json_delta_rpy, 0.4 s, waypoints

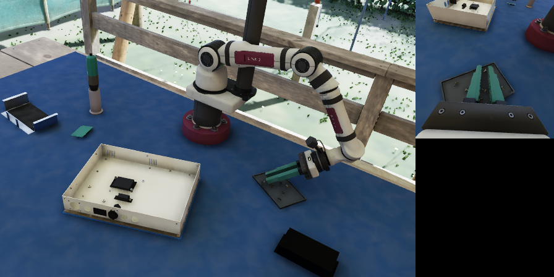R 114 305 30, 43 -73 -53, -86 -51 0, 14. Camera 969 546 768, -71 -39 -58, -54 84 9

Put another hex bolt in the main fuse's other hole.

{"arm": {"position": {"x": 2.8, "y": -8.2, "z": -15.2}, "rotation": {"roll": 0.1, "pitch": 0.2, "yaw": 0.0}}}
